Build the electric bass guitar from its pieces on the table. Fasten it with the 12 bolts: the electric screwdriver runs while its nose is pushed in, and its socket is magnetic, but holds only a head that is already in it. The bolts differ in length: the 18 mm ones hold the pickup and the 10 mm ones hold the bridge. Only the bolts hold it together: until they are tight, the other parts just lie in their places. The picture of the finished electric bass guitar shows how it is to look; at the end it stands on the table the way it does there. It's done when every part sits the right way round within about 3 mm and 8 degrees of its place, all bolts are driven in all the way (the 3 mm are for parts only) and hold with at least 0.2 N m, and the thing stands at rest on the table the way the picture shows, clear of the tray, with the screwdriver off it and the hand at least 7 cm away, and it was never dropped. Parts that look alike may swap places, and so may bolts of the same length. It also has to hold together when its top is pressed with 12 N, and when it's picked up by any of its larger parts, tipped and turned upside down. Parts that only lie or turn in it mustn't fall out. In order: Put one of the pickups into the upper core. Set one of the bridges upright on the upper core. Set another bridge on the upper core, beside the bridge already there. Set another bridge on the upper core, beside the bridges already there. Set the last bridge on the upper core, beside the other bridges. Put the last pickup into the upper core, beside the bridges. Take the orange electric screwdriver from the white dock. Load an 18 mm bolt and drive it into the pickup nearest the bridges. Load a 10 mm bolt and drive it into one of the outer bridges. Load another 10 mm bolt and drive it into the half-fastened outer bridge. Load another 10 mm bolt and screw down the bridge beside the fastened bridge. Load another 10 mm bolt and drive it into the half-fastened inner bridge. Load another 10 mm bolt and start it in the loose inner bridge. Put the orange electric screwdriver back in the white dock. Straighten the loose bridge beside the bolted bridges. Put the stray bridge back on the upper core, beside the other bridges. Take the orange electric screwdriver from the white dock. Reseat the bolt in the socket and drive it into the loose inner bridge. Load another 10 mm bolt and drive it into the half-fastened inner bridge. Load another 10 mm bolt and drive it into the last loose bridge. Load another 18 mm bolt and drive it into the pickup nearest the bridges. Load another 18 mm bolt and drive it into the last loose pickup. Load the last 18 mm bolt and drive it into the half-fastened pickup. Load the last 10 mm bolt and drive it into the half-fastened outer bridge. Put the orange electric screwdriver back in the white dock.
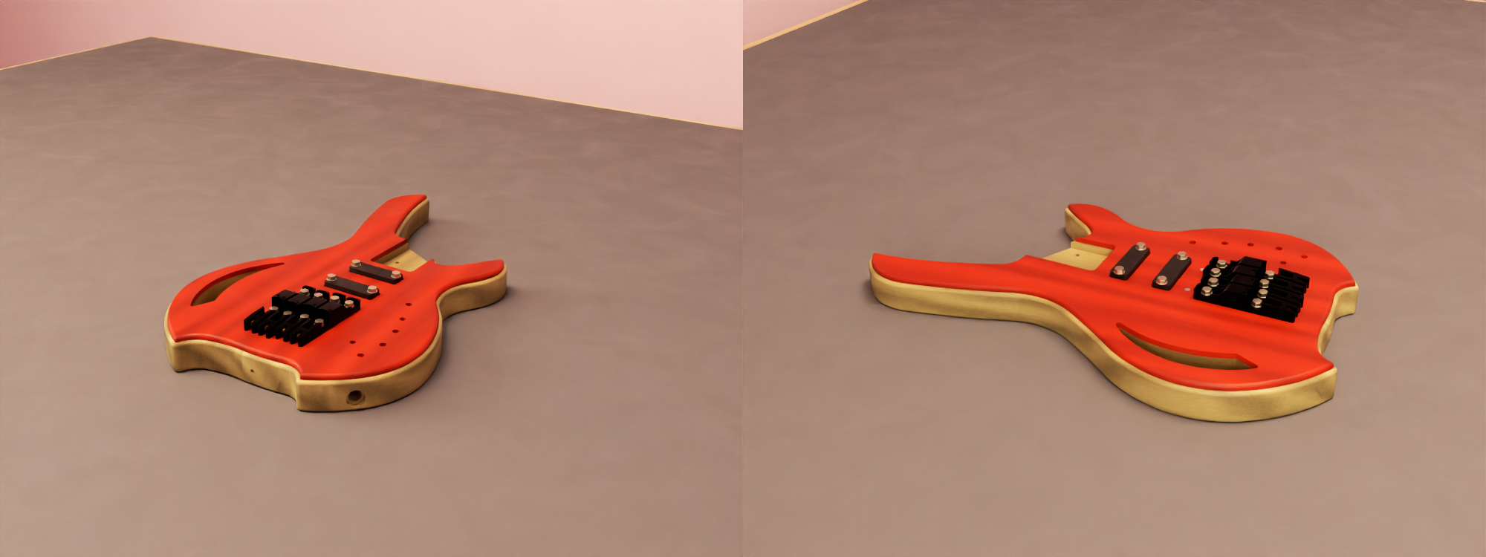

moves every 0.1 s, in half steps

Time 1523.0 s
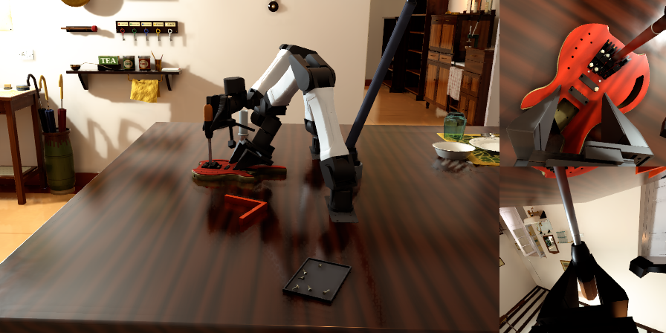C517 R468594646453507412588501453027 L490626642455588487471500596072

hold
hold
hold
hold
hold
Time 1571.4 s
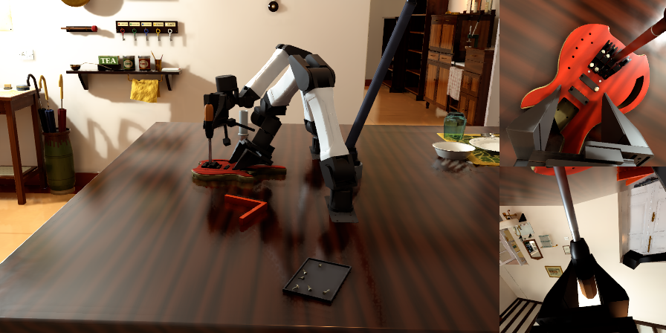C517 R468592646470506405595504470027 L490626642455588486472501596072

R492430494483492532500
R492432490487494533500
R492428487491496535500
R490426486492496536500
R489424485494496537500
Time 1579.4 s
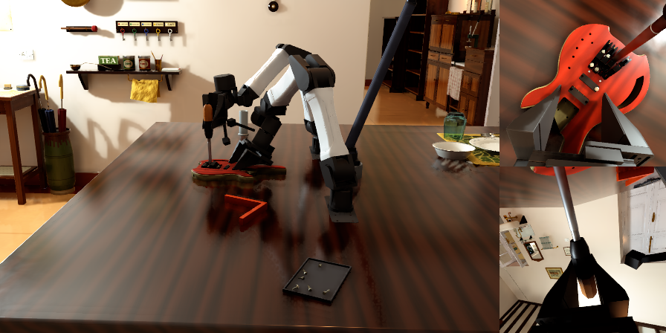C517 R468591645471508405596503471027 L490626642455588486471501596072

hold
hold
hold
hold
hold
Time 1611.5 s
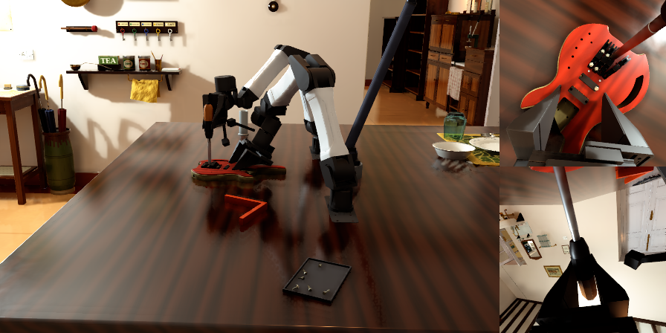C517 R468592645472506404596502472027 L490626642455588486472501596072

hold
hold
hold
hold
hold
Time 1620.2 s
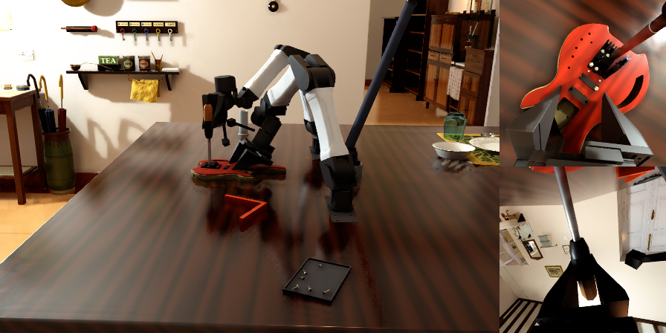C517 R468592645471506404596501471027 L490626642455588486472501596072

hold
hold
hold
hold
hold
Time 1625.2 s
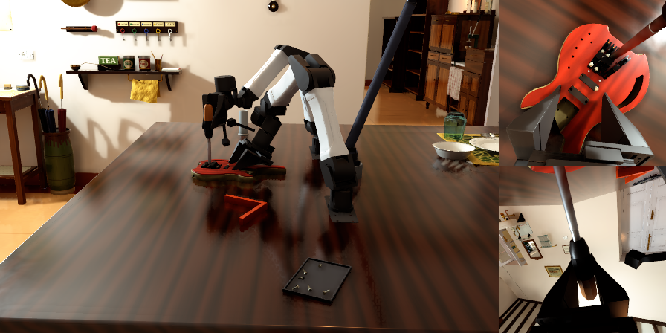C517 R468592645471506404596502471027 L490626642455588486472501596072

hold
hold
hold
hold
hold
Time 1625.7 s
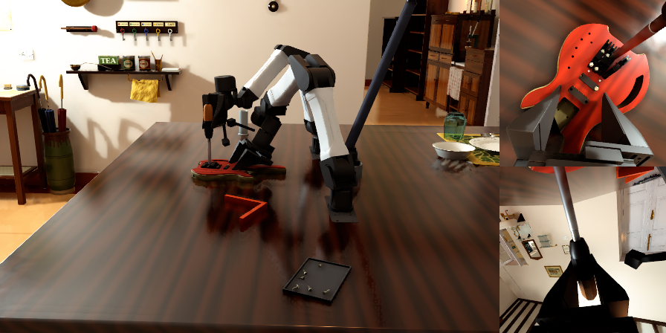C517 R468592645471506404596502471027 L490626642455588486472501596072

hold
R503504499502498501500
R500498500498498503500
R499494502495498504500
R499492502494498505500
R500490500494498505500
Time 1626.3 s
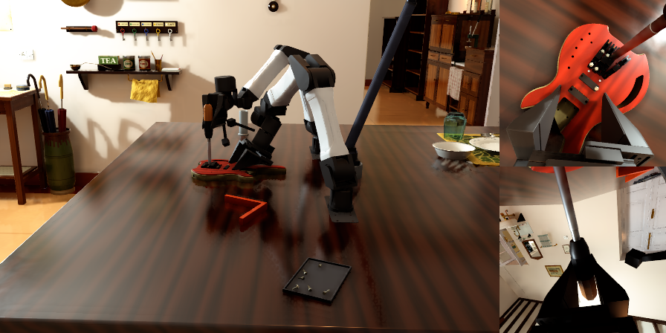C517 R468592645471505404596501471027 L490626642455588486472501596072

R502490501493498507500
R503488502
R503488502492498509500
R505488503
R505486503492496509500
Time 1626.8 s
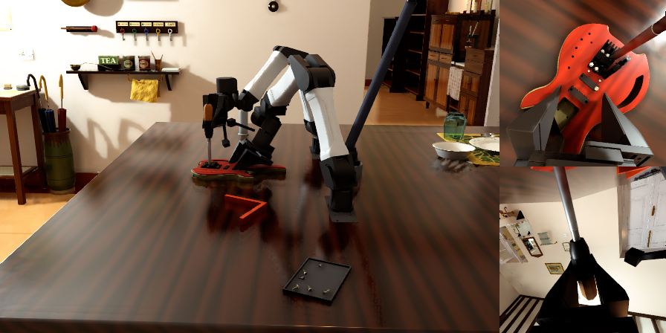C517 R468592646470502404596501470027 L490626642455588486472501596072

R505486503492496509500
R504486501492496509500
R503486502492496509500
R503488502
R505488503
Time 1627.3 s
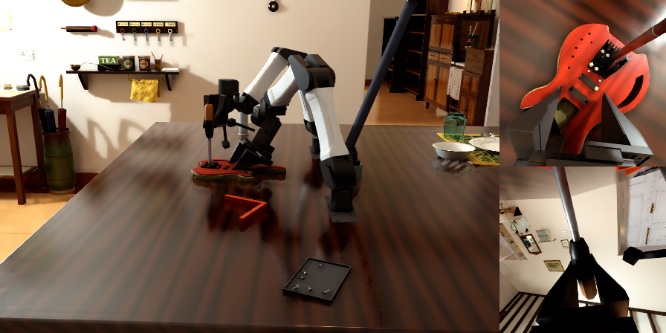C517 R468592647471499404596501471027 L490626642455588486472501596072

R503490502495498507500
R503492502
hold
hold
hold
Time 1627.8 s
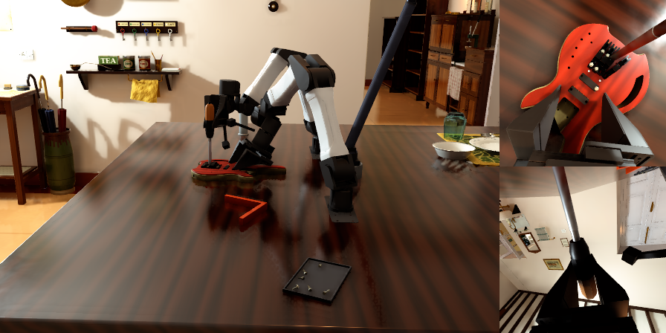C517 R468592647470497405595502470027 L490626642455588486472501596072

hold
hold
hold
hold
hold
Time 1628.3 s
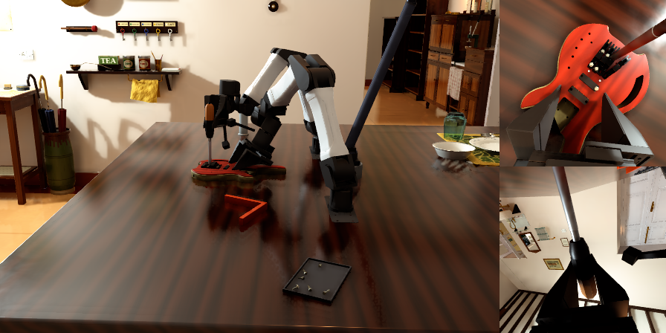C517 R468592647470496405595502470027 L490626642455588486472501596072

hold
R502494504
hold
hold
hold
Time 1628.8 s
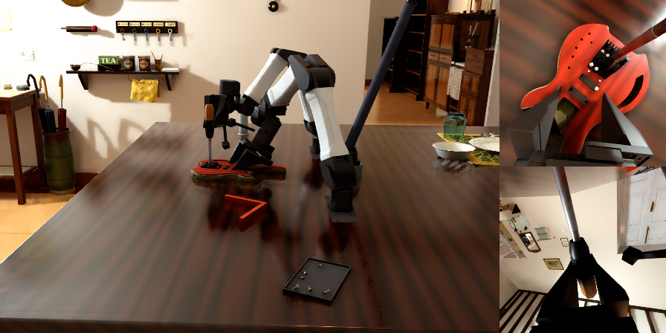C517 R468592647470496405595502470027 L490626642455588486472501596072

hold
hold
hold
hold
hold
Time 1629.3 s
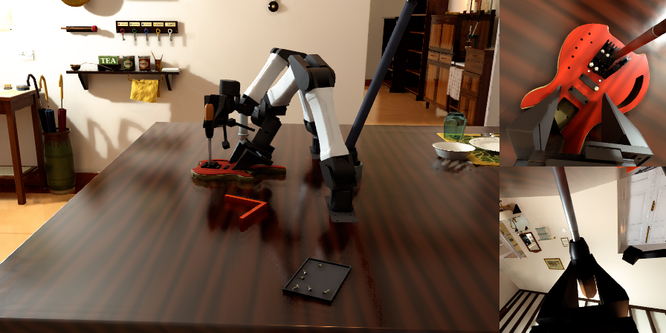C517 R468592647470496405595502470027 L490626642455588486472501596072

hold
hold
hold
hold
hold
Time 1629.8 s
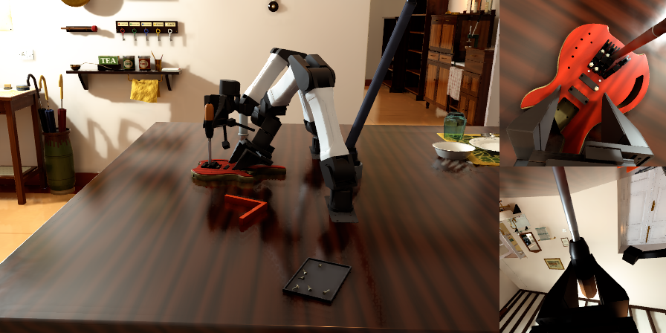C517 R468592647470496405595502470027 L490626642455588486472501596072

hold
hold
hold
hold
hold
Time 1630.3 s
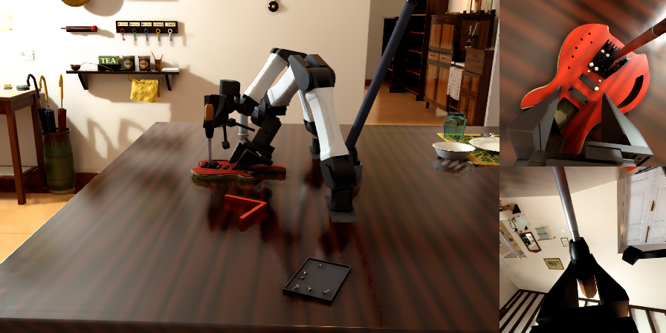C517 R468592647470496405595502470027 L490626642455588486472501596072

hold
hold
hold
hold
hold
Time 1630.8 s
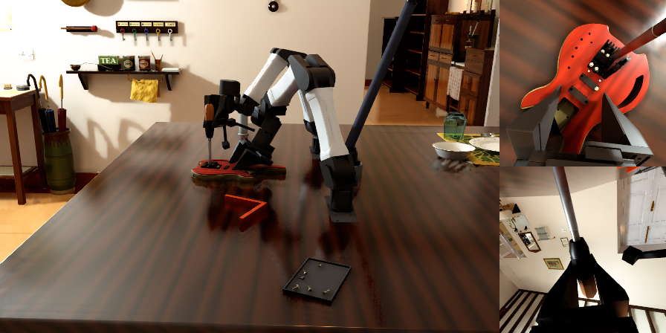C517 R468592647470496405595502470027 L490626642455588486472501596072

hold
hold
hold
hold
hold
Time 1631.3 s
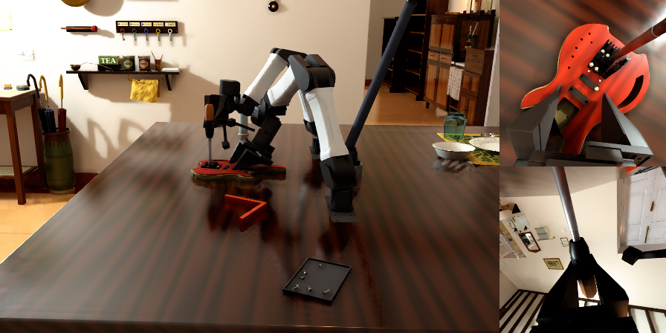C517 R468592647470496405595502470027 L490626642455588486472501596072

hold
hold
hold
hold
hold
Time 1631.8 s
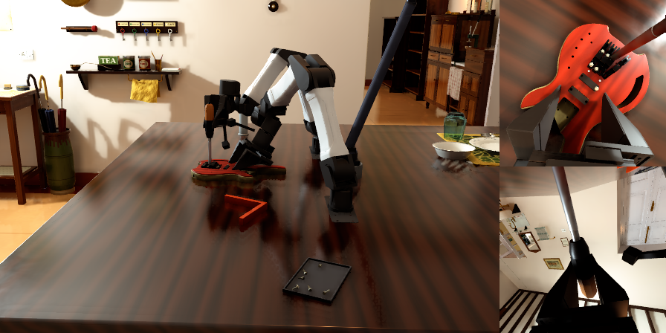C517 R468592647470496405595502470027 L490626642455588486472501596072

hold
hold
hold
hold
hold
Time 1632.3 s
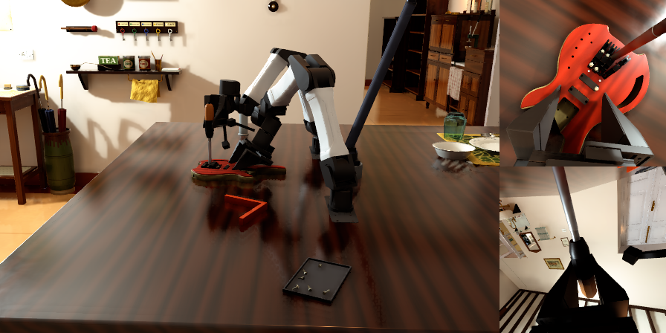C517 R468592647470496405595502470027 L490626642455588486472501596072

hold
hold
hold
hold
hold
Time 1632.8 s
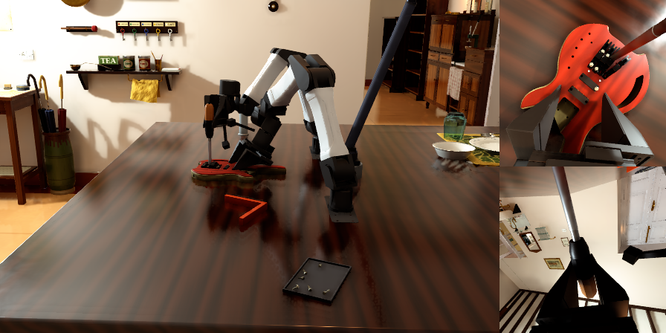C517 R468592647470496405595502470027 L490626642455588486472501596072

hold
hold
hold
hold
hold
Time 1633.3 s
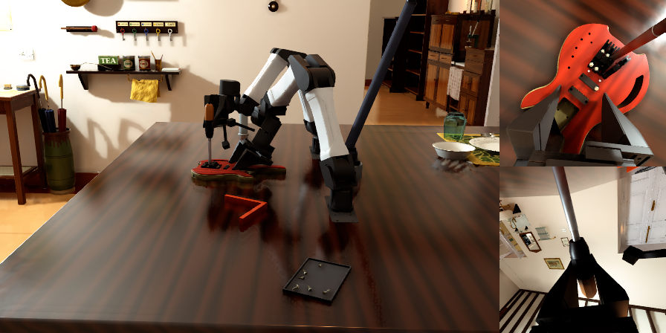C517 R468592647470496405595502470027 L490626642455588486472501596072

hold
R503496502499496504500
hold
R503496502
hold
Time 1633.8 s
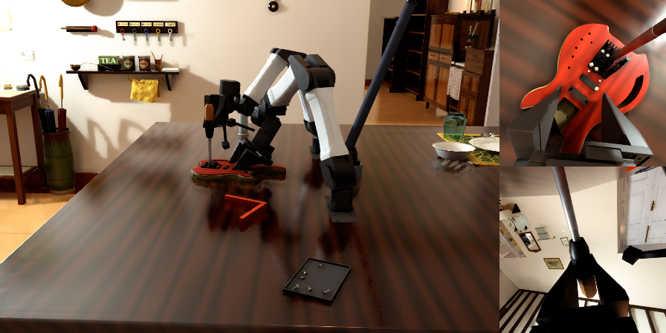C517 R468592647470496405595502470027 L490626642455588486472501596072

hold
hold
hold
hold
hold
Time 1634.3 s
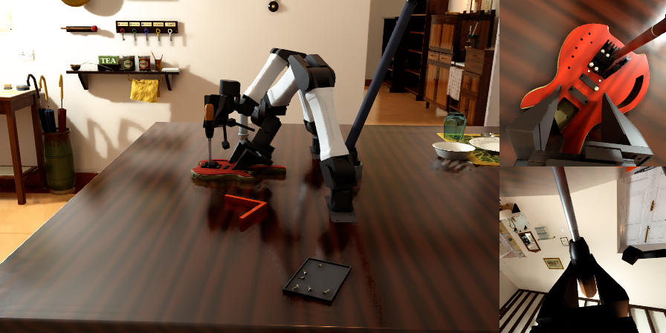C517 R468592647470496405595502470027 L490626642455588486472501596072

hold
hold
hold
hold
hold
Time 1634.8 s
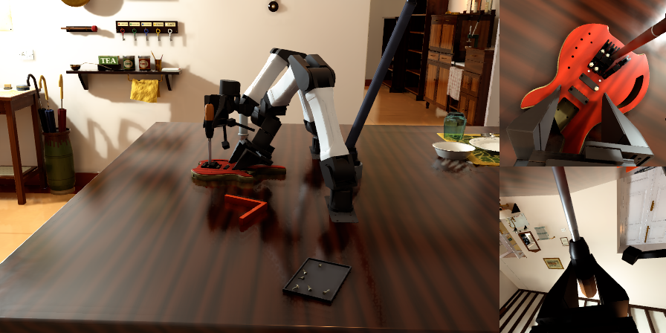C517 R468592647470496405595502470027 L490626642455588486472501596072

hold
hold
hold
hold
hold
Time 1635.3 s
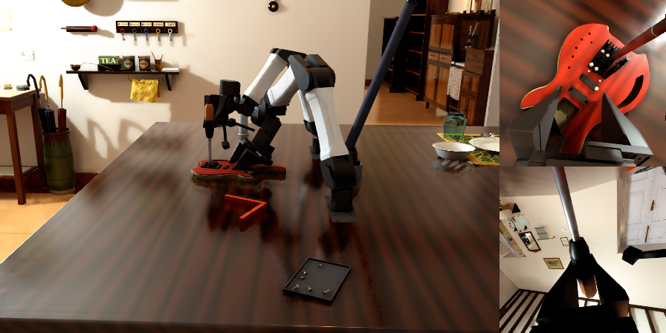C517 R468592647470496405595502470027 L490626642455588486472501596072

hold
hold
hold
hold
hold
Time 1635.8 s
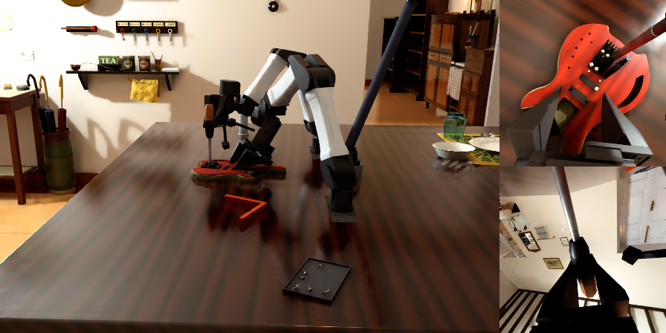C517 R468592647470496405595502470027 L490626642455588486472501596072

hold
hold
hold
hold
hold
